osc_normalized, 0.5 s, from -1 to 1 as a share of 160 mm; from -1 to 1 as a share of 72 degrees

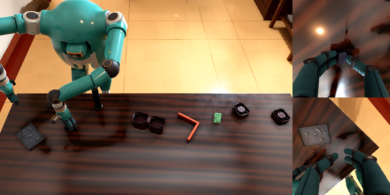R 465 -290 913, 0 0 -100, -73 -68 0, 14, tips 0 -16 145, 12 15 146, -12 15 147. L 531 -24 778, 6 7 -100, -59 -80 -10, 22, tips 0 20 145, 12 -19 146, -12 -19 146. Base. Camera 1280 390 1935, -64 1 -77, 1 100 1

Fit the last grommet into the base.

[0.000, 0.000, 0.000, 0.000, 0.000, 0.000, 0.78, 0.000, 0.000, 0.000, 0.000, 0.000, 0.000, 0.000, 0.000, 0.000, -0.016, -0.016, 0.001, 0.000, 0.000, 0.000, 0.80, 0.000, -0.036, -0.008, 0.000, 0.021, -0.007, 0.000, 0.021, -0.007, 0.000, 0.000, 0.000]
